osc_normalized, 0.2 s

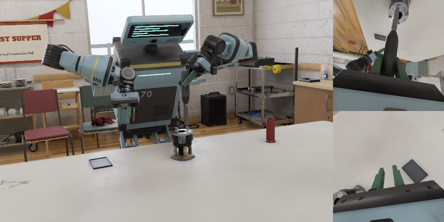R 512 -235 937, 58 -24 -78, -40 -91 -2, 23. L 527 20 1071, 4 -71 -70, 100 5 0, 32. Base. Camera 1865 -479 1247, -93 29 -20, 31 95 -5

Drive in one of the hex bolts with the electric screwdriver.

[0.000, 0.000, 0.000, 0.000, 0.000, 0.000, 0.57, -0.003, -0.001, -0.004, 0.000, 0.000, 0.000, 1.00, 0.000, 0.000, 0.000]
